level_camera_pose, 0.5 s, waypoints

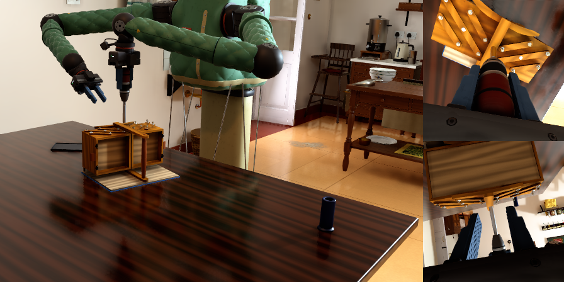R -417 394 1923, 61 56 -57, 68 0 73, 33. L -294 311 1779, -1 100 0, 60 0 80, 35. Camera 631, 1 27 96, 100 -5 0
R396599731561556443568500573033 L426578695499600500560500580035

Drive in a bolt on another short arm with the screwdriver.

L432577698500600500560500580025
